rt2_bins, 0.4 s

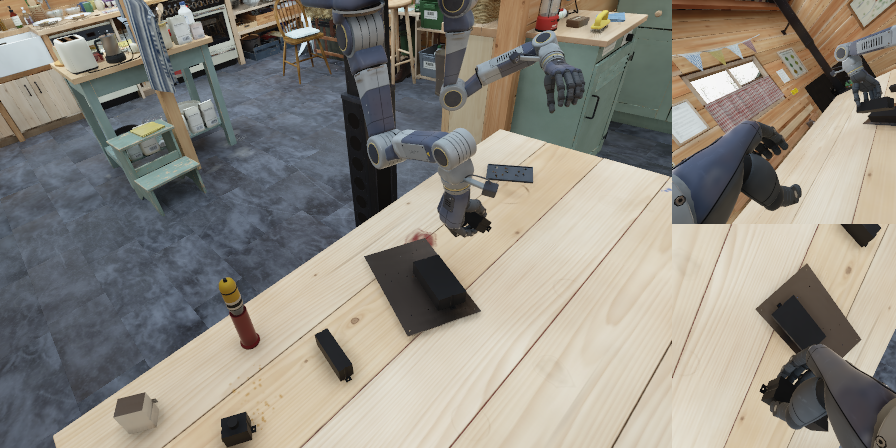R 489 -258 920, 18 72 -67, -19 -64 -75, 27, tips 14 24 124, 21 65 125, 4 66 125, -13 66 122, -27 64 109. L 446 181 1047, 40 -46 -79, -57 56 -61, 54, tips 15 -12 124, 21 -81 125, 4 -81 126, -13 -82 122, -27 -84 109. Base. Camera 874 -965 1562, -63 47 -62, 67 74 -12

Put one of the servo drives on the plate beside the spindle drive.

0 123 78 113 77 147 105 222 128 128 128 128 128 128 128 128 128 128 129 128 128 128 128 127 149 137 154 161 169 112 128 128 128 128 128 128 128 128 128 128 128 128 128 128 128 128 128 128
